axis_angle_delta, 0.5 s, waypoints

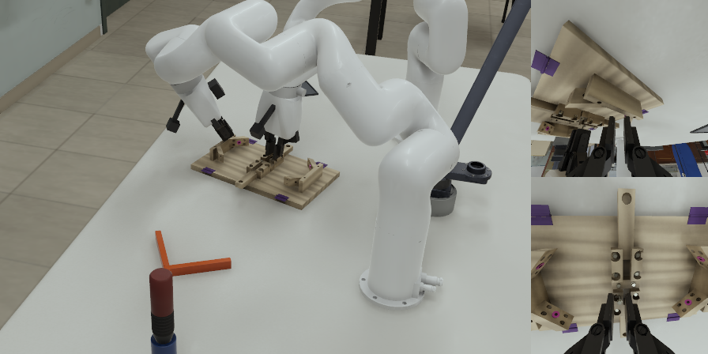R 381 -36 69, 10 -3 -99, 94 -33 10, 14. L 518 -64 81, -49 -25 -84, 45 -89 0, 11. Camera 65 1464 896, 19 -84 -51, -97 -24 4

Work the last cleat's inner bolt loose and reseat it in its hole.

right position: 0.2 0.2 -0.9
left position: 0.0 0.0 0.0
